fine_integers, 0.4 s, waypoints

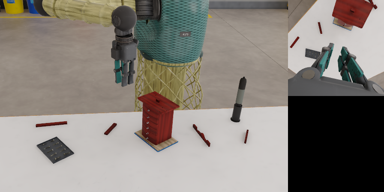R 684 -403 336, 0 0 -100, 87 50 0, 24. Base. Camera 1738 -559 854, -85 19 -49, 20 98 3
68353,-40252,33600,-15670,-27200,-13,2430,0,0,0

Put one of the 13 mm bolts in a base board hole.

65183,-45282,33606,-16680,-26597,-32,2430,-42,4,-1251
